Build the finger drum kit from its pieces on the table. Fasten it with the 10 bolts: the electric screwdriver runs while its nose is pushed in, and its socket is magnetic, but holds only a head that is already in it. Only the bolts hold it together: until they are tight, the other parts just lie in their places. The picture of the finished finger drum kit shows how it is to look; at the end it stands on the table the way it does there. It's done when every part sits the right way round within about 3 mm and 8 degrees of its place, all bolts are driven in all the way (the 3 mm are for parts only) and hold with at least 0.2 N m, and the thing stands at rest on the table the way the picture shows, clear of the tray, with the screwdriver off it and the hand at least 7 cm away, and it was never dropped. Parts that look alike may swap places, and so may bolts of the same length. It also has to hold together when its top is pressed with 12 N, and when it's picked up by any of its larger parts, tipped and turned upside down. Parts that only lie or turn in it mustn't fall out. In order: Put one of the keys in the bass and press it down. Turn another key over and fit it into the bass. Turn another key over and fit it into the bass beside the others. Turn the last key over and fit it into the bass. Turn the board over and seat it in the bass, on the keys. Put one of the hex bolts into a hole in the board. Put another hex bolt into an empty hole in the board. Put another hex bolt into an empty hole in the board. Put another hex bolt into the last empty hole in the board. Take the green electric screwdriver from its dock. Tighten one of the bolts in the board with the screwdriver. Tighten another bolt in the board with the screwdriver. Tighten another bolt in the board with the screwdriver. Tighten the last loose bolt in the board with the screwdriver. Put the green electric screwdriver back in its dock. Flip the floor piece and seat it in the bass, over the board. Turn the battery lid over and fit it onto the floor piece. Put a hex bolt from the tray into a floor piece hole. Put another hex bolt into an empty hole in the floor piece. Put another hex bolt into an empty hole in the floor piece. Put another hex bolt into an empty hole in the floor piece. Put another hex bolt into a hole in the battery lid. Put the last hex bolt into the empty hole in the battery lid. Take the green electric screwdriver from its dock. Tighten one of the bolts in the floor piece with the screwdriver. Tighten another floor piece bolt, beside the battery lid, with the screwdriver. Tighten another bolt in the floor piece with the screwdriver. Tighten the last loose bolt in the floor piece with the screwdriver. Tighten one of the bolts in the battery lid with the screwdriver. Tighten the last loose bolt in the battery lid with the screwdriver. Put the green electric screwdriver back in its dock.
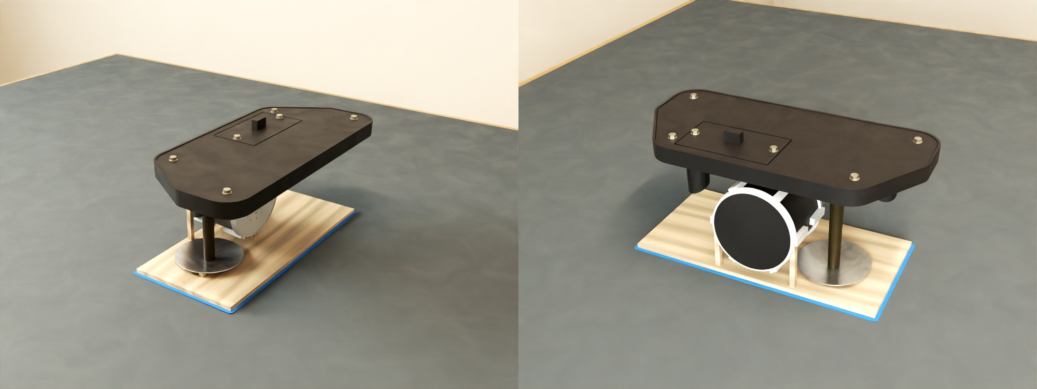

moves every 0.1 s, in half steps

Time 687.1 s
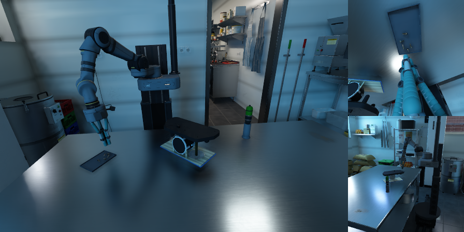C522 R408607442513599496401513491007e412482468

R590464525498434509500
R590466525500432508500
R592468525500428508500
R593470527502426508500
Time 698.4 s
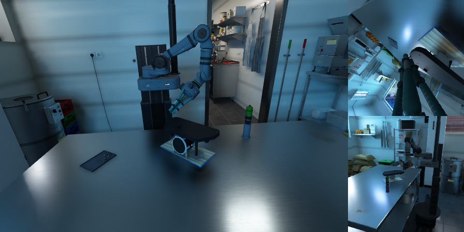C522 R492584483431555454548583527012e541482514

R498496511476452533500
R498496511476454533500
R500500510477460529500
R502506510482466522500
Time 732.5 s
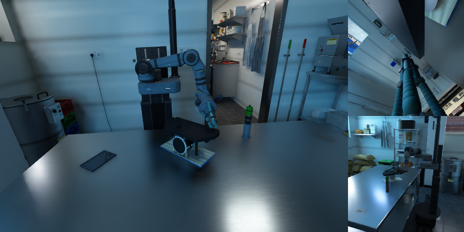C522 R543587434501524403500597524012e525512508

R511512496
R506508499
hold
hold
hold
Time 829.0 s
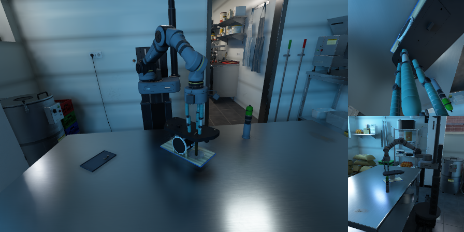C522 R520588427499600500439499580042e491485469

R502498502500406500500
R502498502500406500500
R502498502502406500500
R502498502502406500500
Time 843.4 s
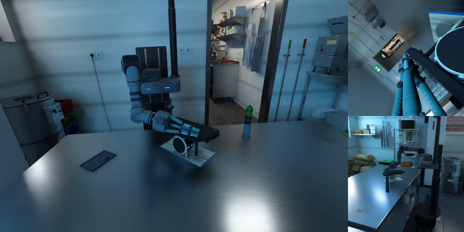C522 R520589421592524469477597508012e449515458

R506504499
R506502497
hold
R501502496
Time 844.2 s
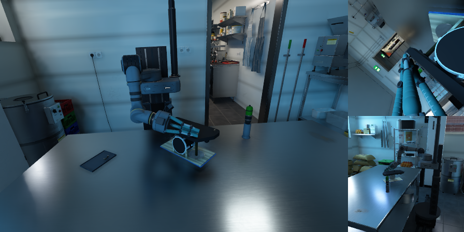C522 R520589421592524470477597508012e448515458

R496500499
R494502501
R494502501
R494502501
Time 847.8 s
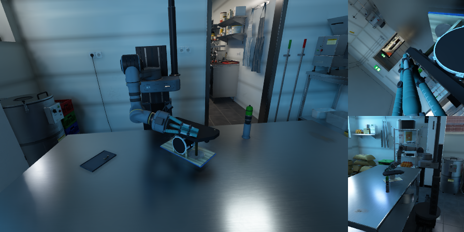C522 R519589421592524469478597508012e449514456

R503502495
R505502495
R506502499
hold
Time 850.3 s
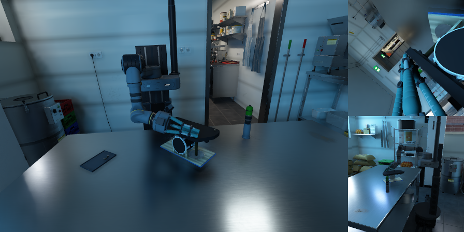C522 R520590421592524469477597508012e451514453

R506500497
R507502497
R506502499
R504500501
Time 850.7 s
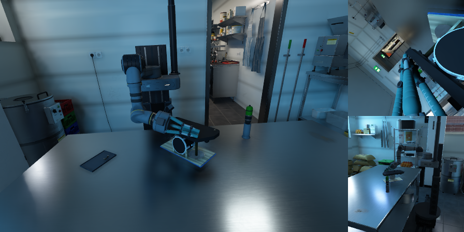C522 R520590421592525469477597508012e451514453

R502502502
R501502504
R499500504
R496502503
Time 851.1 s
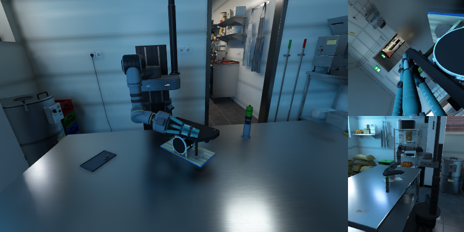C522 R520590421592524469477597508012e451514453

R494502503
R492502502
R492502502
R492502502
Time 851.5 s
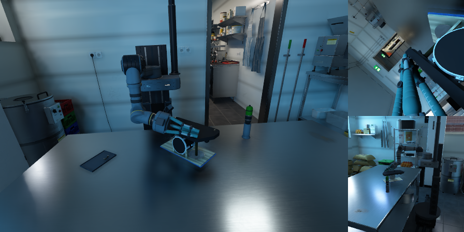C522 R520590421592524469478597508012e450514453

hold
R494502499
R495502497
R497502496
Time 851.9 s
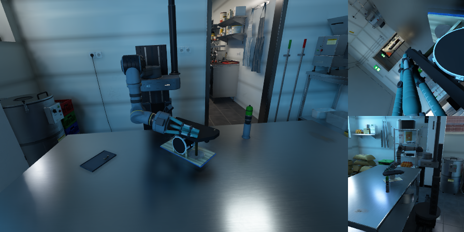C522 R520590421592524470477597508012e450515453

R499502496
R501502496
R502502498
R500502500
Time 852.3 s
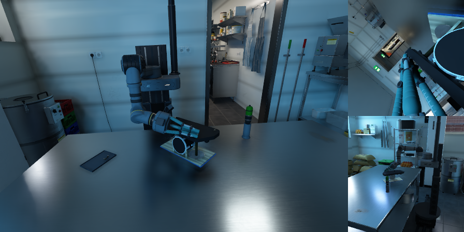C522 R520590421592524469477597508012e450514453

hold
hold
hold
hold
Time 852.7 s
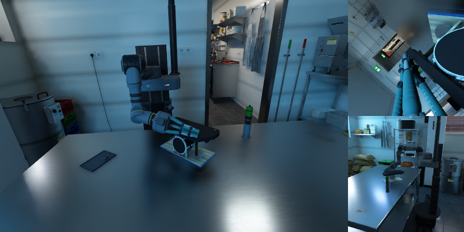C522 R520590421592524469477597508012e450514453

Re505498483
hold
R500502500500500500514
R498500500500500500506
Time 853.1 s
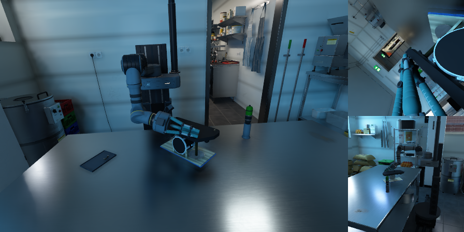C522 R520590421592524469478597507012e451514451

hold
R500498498
R500494498
R497484494
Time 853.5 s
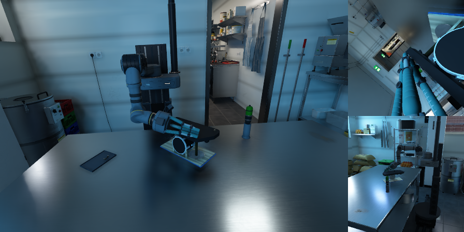C522 R520590421592524469477597508018e451513451

R492476489
R484478479
R478484472
R478490472
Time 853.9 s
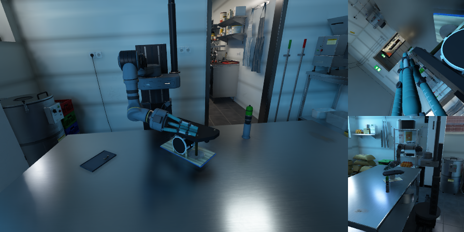C522 R517585417592524469477597508018e448510451

R482492479
hold
hold
R502500500
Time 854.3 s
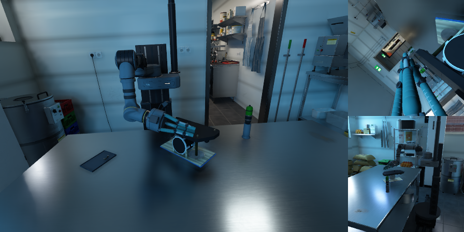C522 R514584414592524469477597508018e445509451

hold
hold
hold
hold
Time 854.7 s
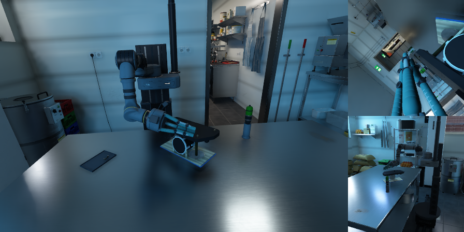C522 R514584414592524469477597508018e446509451

hold
hold
hold
hold
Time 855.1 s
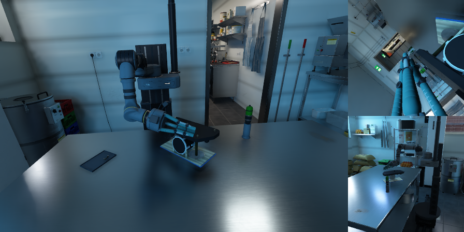C522 R514584414592524469477597508018e446509451

hold
hold
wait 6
R492498502498500502500
R478492504497498505500
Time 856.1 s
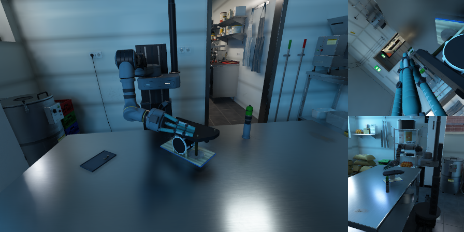C522 R513584414592525469476597507018e445509451

R457492508494496511500
R433504513490492522500
R416516516485486529500
R408524520483480536500
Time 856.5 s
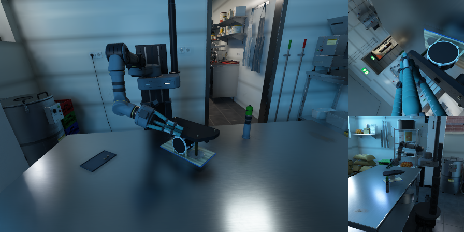C522 R498585417588538473459591496018e435502453

R404526521481478540538
R402526521480474543500
R404528521480470543500
R404528519482466544500
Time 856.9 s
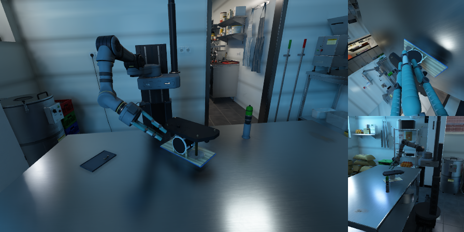C522 R477591422577561483437572472038e425493458

R402528519482462546500
R402528519484460544500
R400528519486458543500
R398528518488456543500
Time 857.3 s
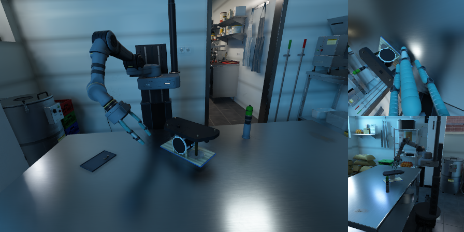C522 R455597426557582495430545444056e420488462

R400528519492454540500
R402528521495452538500
R402528521499454537500
R400530519501454535500
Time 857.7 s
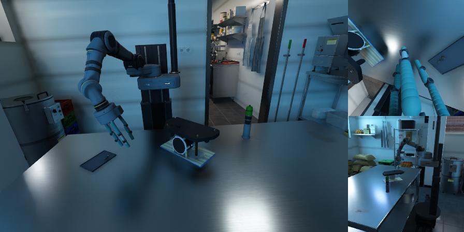C522 R433603431533594507445525420056e419488462

R404530519502456530500
R406528518503460528500
R414528517505466526500
R426528516506472519500
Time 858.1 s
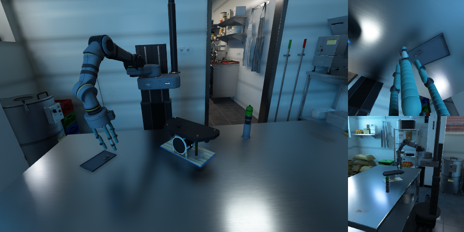C522 R413609435512598516465519408056e416492461

R447528510505480513500
R467532506504488509500
R484526503
R496512501
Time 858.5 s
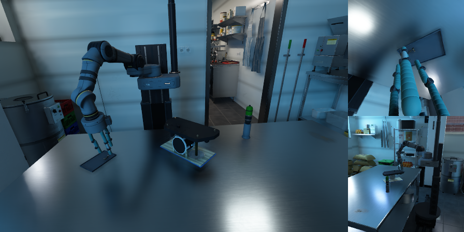C522 R406615436506598519471520406056e414498460

hold
hold
hold
hold
hold
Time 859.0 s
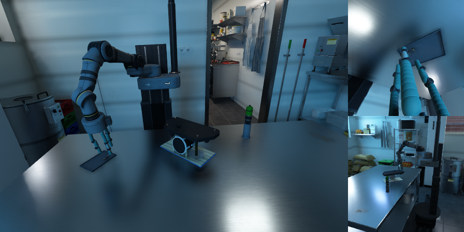C522 R406615436506598519471519406056e414498460

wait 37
R500502500500500500461
R500506500
R500508498500502500500
R500510498
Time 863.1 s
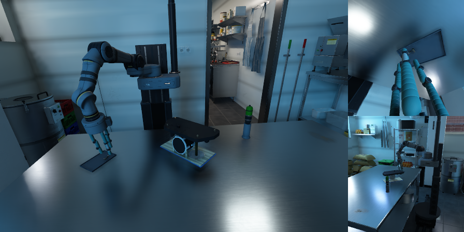C522 R406616436506598519471520406041e414499459

R500510500498502500500
R500510500498502500500
R500508500500502500500
R500510500
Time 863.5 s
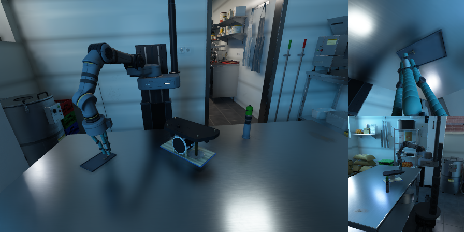C522 R406618436506598518469519407017e414501459

R500510500500502500500
R500510500
R500508500500502500500
R500508500
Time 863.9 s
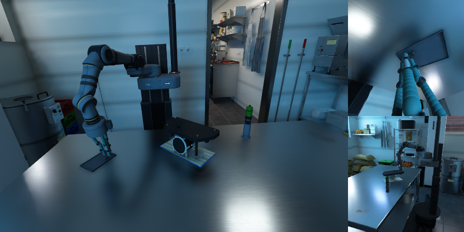C522 R406620436506598518468519407017e414502459

R500508498
R500510498
R500510500
R500508500
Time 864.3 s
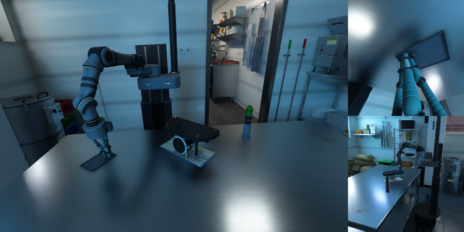C522 R406622436506598518468519407017e414504458

R500508500
R500508500
R500500500
hold
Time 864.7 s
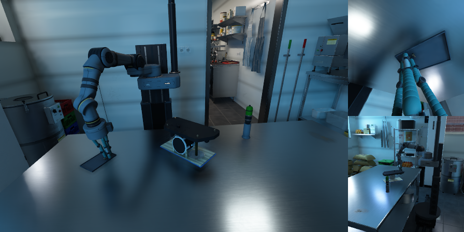C522 R406623436506598518468519407017e414505458

hold
hold
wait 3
R500500500500500500490
R498502500
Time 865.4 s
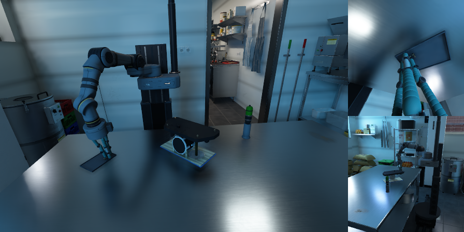C522 R406623436506598518468519407016e414505458

hold
hold
hold
hold
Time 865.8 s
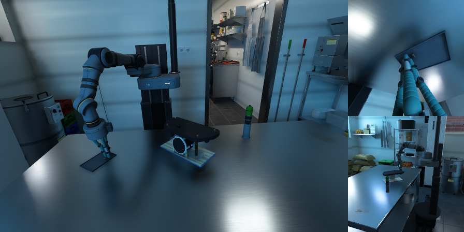C522 R406623436506598518468519407007e414505458

hold
hold
hold
hold
hold
hold
R500498500
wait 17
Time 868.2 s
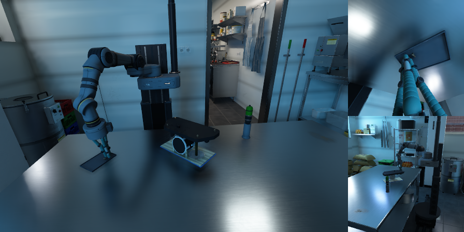C522 R406623436506598518468519407007e414505458

R506488501
R515472503498496500500
R534460510498486500500
R556454518498474498500
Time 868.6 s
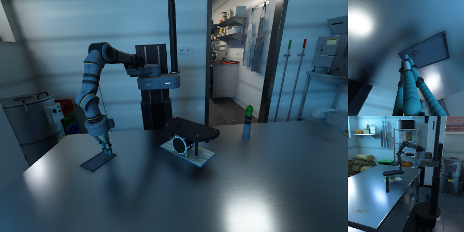C522 R410618437505598517472518406007e416498459

R573454520498464498500
R582454525496458499500
R587456526496454499500
R587456528498450498500
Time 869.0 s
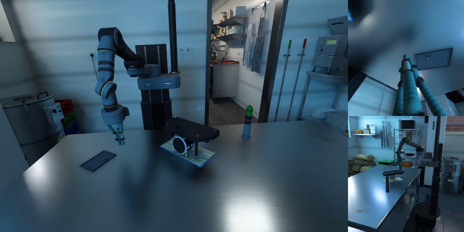C522 R427607442501599514503514401007e430484462

R587456526498446500500
R587458526498444500500
R587458528500444500500
R587460528500444502500
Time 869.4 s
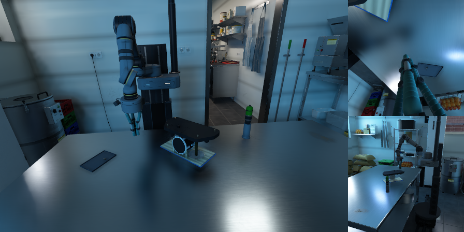C522 R446598448495599511543512411007e447472467

R587460526500444502500
R587458526503444504500
R587458528505444503500
R589460528505446503500
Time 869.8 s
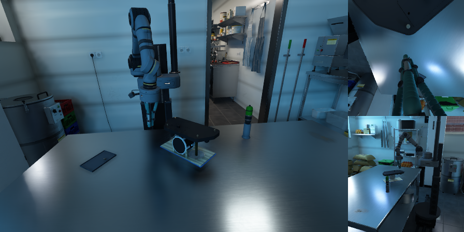C522 R465589454488599508577514437007e463464476

R589464526503448504500
R589468526503452504500
R587476526505458503500
R584486524505462503500
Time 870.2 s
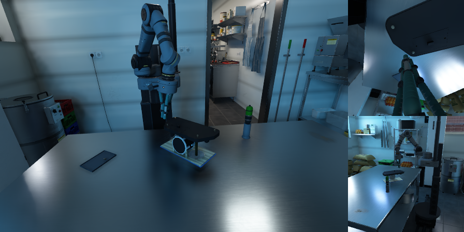C522 R485581459483598504594517469007e477460484

R565508518505470503500
R537530511503480504500
R517538505500490500500
R506532501
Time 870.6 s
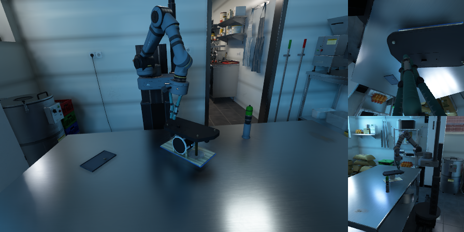C522 R495586462480598503597520486007e487464483

R500520500
hold
hold
hold
hold
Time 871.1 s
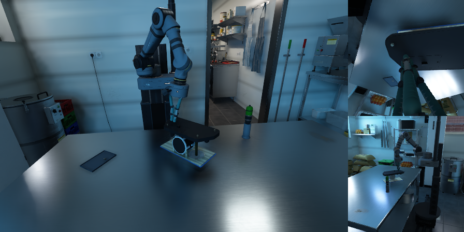C522 R495589462481598503597519485007e488465482

hold
R500502500
R500506500
R500508500
R500506500
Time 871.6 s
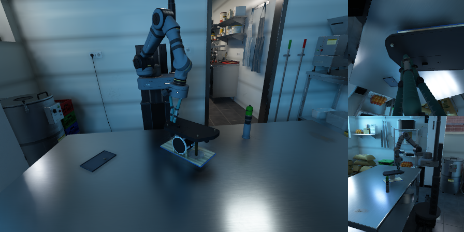C522 R495590462481598503597519485007e488466482

R500506500
R500508500
R500508500
R500506498
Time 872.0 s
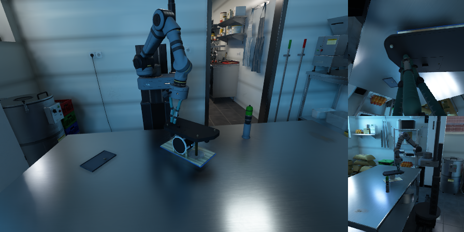C522 R495591462481598503597519485007e489467481

R500500500
hold
hold
hold
hold
